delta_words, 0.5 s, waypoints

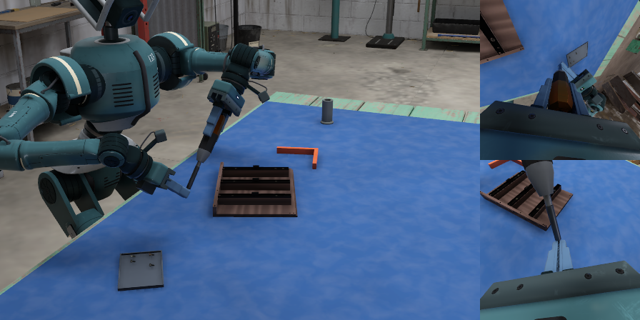R -146 637 1411, 68 65 34, 58 -20 -79, 2. L -77 518 1489, -40 79 -47, -31 -60 -74, 32. Base. Camera 747, -1 37 93, 100 1 0

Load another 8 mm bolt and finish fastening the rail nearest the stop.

R away 1 tipaway 0 close 2 L up 1 tipaway 3 ccw 9 tipleft 5 close 32 B500500500
